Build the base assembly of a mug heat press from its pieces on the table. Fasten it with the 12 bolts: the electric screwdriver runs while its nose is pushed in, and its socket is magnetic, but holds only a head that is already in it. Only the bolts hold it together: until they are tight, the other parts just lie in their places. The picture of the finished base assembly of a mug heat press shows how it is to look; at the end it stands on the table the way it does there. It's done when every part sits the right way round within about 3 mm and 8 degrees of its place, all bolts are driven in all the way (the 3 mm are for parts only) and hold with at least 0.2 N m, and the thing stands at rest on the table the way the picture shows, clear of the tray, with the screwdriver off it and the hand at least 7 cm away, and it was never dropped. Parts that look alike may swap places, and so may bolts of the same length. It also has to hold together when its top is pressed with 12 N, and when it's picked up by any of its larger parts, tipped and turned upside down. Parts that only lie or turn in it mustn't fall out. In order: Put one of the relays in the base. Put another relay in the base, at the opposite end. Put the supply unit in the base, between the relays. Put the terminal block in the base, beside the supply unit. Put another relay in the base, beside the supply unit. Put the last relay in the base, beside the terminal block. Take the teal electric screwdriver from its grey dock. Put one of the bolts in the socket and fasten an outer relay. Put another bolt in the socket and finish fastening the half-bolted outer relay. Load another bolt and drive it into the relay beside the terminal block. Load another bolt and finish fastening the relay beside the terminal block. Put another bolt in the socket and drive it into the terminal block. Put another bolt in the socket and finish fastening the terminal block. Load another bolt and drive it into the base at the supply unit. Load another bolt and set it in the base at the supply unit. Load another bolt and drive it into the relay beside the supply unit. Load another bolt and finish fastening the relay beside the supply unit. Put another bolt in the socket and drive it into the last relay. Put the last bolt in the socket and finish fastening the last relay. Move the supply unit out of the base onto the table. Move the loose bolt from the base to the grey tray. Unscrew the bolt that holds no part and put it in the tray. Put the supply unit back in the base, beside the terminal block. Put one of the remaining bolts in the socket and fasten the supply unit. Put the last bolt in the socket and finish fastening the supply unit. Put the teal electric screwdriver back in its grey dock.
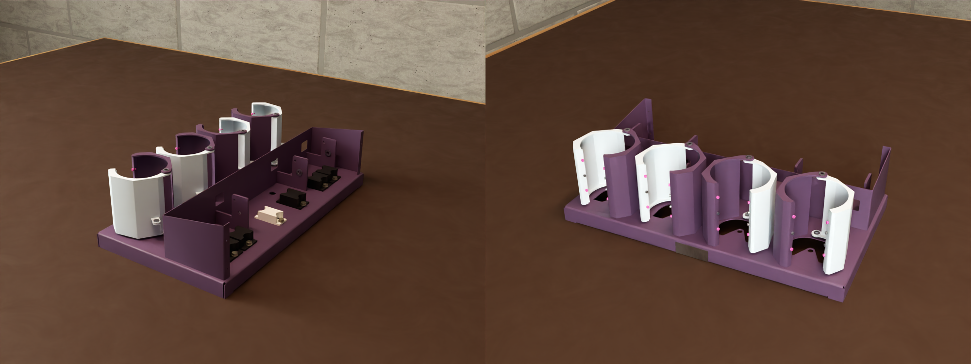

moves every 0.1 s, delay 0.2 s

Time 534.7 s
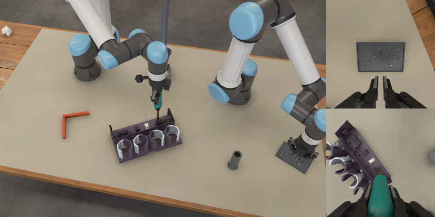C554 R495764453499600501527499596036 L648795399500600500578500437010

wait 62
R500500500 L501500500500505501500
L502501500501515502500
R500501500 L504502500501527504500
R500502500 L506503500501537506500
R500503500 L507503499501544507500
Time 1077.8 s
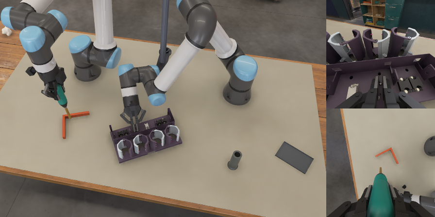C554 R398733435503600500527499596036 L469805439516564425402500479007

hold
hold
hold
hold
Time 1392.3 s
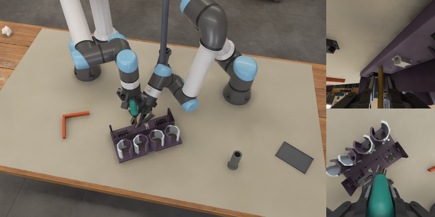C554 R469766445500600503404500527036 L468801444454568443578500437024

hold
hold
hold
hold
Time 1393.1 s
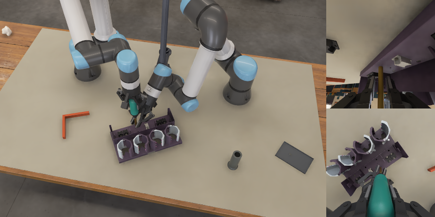C554 R469766445500600503404500527036 L468801444454568443578500437024

hold
hold
hold
hold
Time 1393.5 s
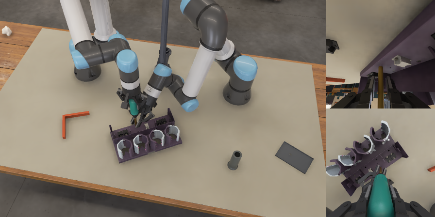C554 R469766445500600503404500527036 L468801444454568443578500437024

hold
hold
hold
hold
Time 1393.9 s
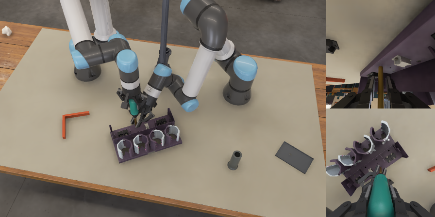C554 R469766445500600503404500527036 L468801444454568443578500437024

hold
hold
hold
hold
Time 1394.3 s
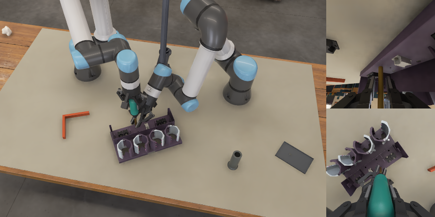C554 R469766445500600503404500527036 L468801444454568443578500437024

hold
hold
hold
hold
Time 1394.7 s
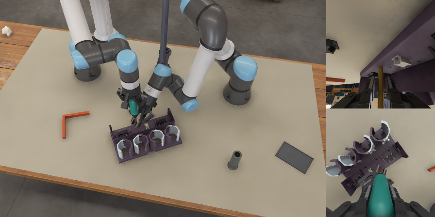C554 R469766445500600503404500527036 L468801444454568443578500437024

hold
hold
hold
hold
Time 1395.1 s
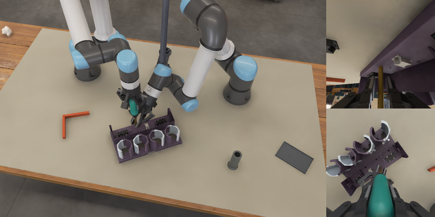C554 R469766445500600503404500527036 L468801444454568443578500437024

hold
hold
hold
hold
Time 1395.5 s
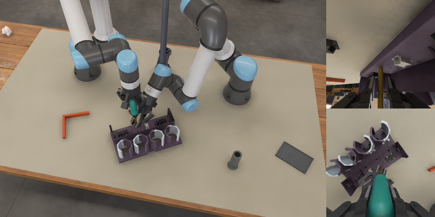C554 R469766445500600503404500527036 L468801444454568443578500437024

hold
hold
hold
hold
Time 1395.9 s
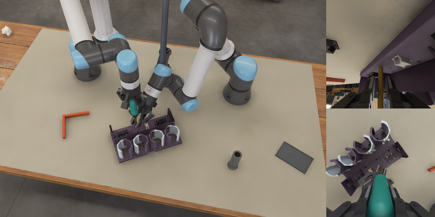C554 R469766445500600503404500527036 L468801444454568443578500437024

hold
hold
hold
hold
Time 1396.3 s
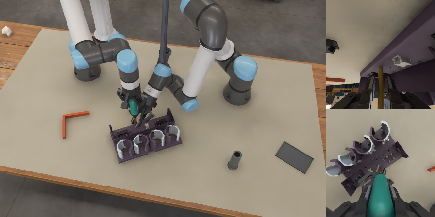C554 R469766445500600503404500527036 L468801444454568443578500437024

hold
hold
hold
L500500500500500500486
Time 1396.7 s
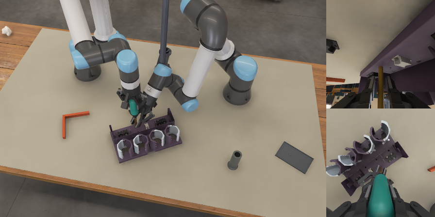C554 R469766445500600503404500527036 L468801444454568443578500437024

hold
hold
hold
L500500500500500500490
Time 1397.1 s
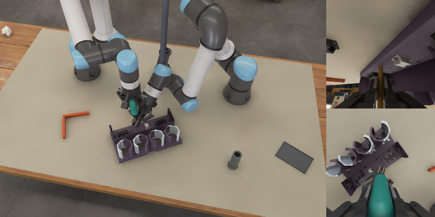C554 R469766445500600503404500527036 L468801444454568443578500437010

hold
hold
hold
hold
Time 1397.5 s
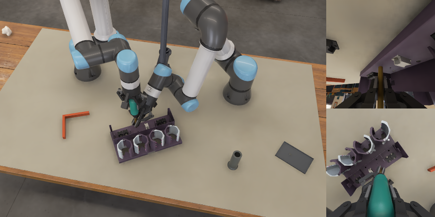C554 R469766445500600503404500527036 L468801444454568443578500437009

hold
hold
hold
hold
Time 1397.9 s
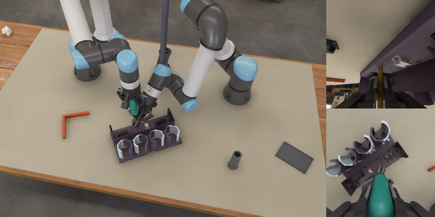C554 R469766445500600503404500527036 L468801444454568443578500437009

hold
hold
hold
hold
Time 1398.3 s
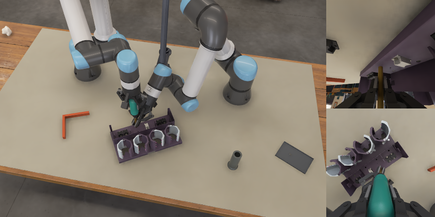C554 R469766445500600503404500527036 L468801444454568443578500437009

hold
hold
hold
L500500500500498500500
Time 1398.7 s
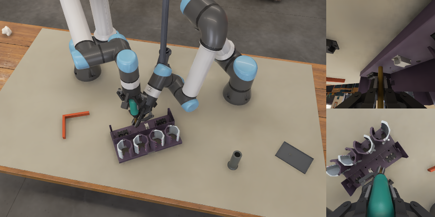C554 R469766445500600503404500527036 L468801444454568443578500437009

L500500500500497500500
L500500500500496500500
L500500500500495500500
hold
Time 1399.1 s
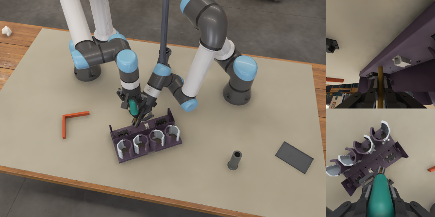C554 R469766445500600503404500527036 L468801444455568442579500439009

hold
hold
hold
hold
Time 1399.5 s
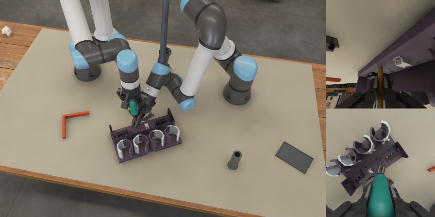C554 R469766445500600503404500527036 L468801444458568440582500442009

hold
hold
hold
hold
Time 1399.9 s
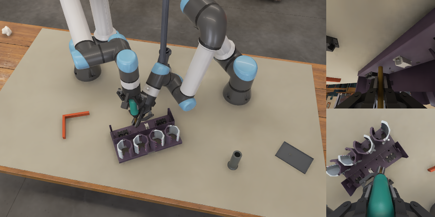C554 R469766445500600503404500527036 L468801444458568440582500442009

hold
hold
hold
L500500500500499500500
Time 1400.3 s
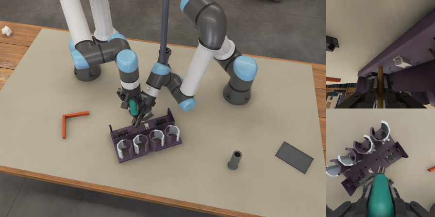C554 R469766445500600503404500527036 L468801444458568440582500442009

L500500500500497500500
L500500500500496500500
L500500500500496500500
L500500500500496500500
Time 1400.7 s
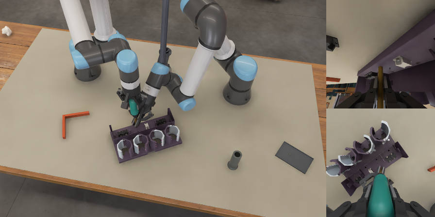C554 R469766445500600503404500527036 L468801444459568439583500444009

hold
hold
hold
hold
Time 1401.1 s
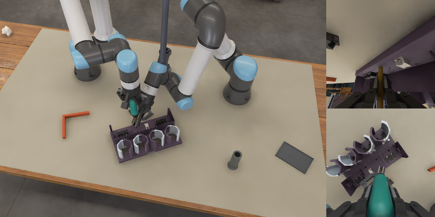C554 R469766445500600503404500527036 L468801444462568437586500448009

hold
hold
hold
hold
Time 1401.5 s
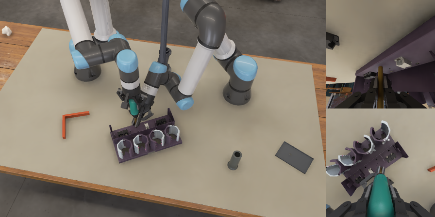C554 R469766445500600503404500527036 L468801444462568437586500448009

hold
hold
hold
hold
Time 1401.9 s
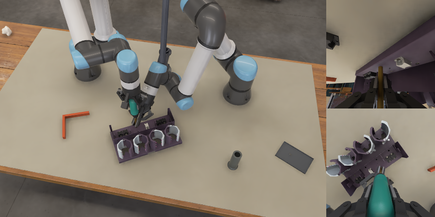C554 R469766445500600503404500527036 L468801444462568437586500448009

L500500500500498500500
L500500500500496500500
L500500500500495500500
L500500500500496500500
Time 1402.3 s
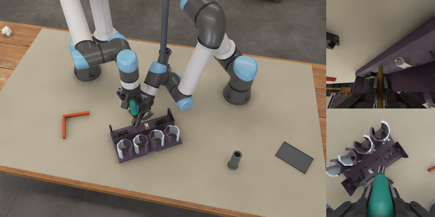C554 R469766445500600503404500527036 L468801444463568437586500449009

L500500500500497500500
hold
hold
hold
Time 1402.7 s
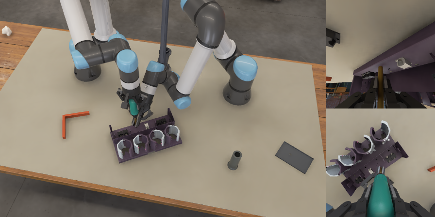C554 R469766445500600503404500527036 L468801444467568435589500455009

hold
hold
hold
hold
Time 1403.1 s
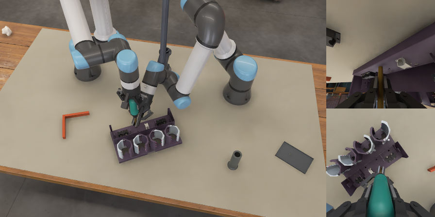C554 R469766445500600503404500527036 L468801444467568435589500455009

hold
hold
hold
hold
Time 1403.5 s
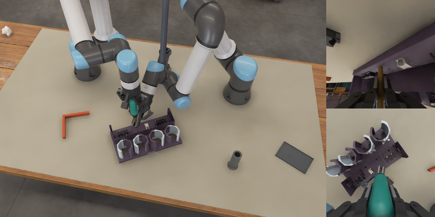C554 R469766445500600503404500527036 L468801444467568435589500455009

L500500500500499500500
L500500500500497500500
L500500500500496500500
L500500500500495500500
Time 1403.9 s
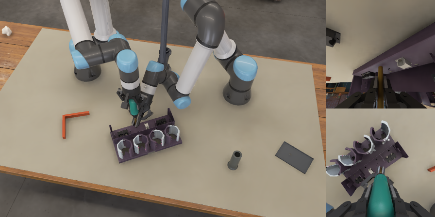C554 R469766445500600503404500527036 L468801444467568435589500455009

hold
hold
hold
hold
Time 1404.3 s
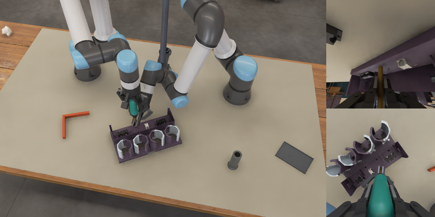C554 R469766445500600503404500527036 L468801444471568433592500461009

hold
hold
hold
hold
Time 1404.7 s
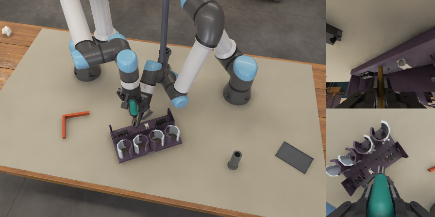C554 R469766445500600503404500527036 L468801444471568433592500461009

hold
hold
hold
hold
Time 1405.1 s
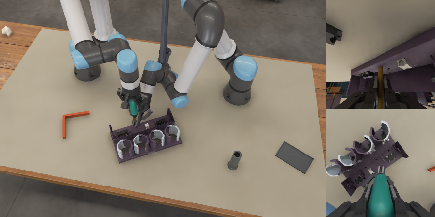C554 R469766445500600503404500527036 L468801444471568433592500461009

hold
hold
hold
hold
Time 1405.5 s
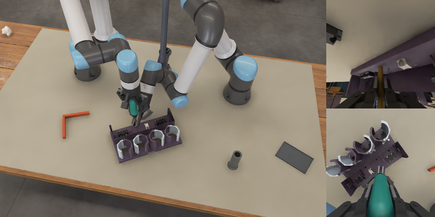C554 R469766445500600503404500527036 L468801444471568433592500460009

hold
hold
hold
hold
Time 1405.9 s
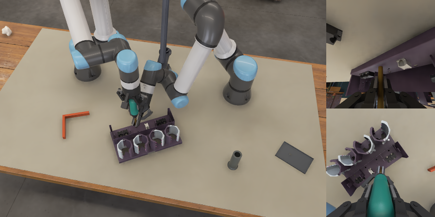C554 R469766445500600503404500527036 L468801444471568433592500460009

hold
hold
hold
hold
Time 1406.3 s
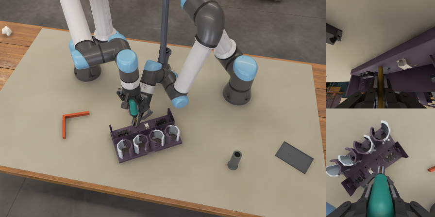C554 R469766445500600503404500527036 L468801444471568433592500460009

hold
hold
hold
hold
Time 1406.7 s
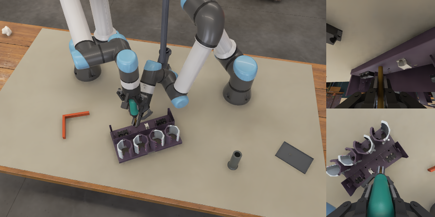C554 R469766445500600503404500527036 L468801444471568433592500460009

hold
hold
hold
hold
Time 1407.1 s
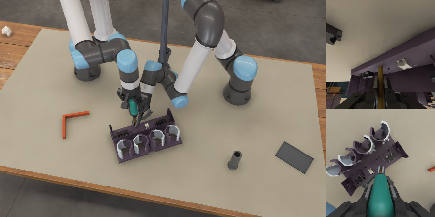C554 R469766445500600503404500527036 L468801444471568433592500460009

hold
hold
hold
hold
